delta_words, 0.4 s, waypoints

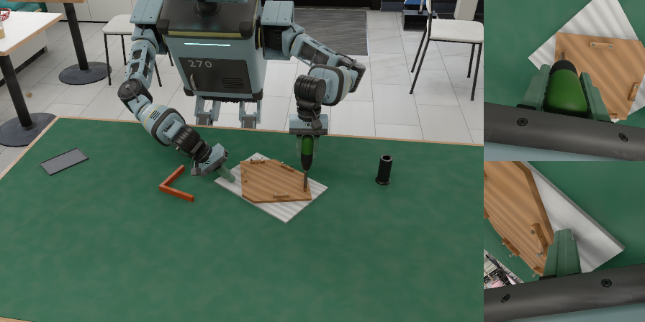R -70 971 1249, 65 76 -3, -76 65 3, 0. L 167 830 1180, -1 99 -11, -100 0 9, 36. Base. Camera 1752, -2 59 81, 100 4 0

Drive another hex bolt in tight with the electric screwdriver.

R down 6 away 1 tipleft 1 L left 1 up 5 near 1 ccw 1 close 13 B500500500
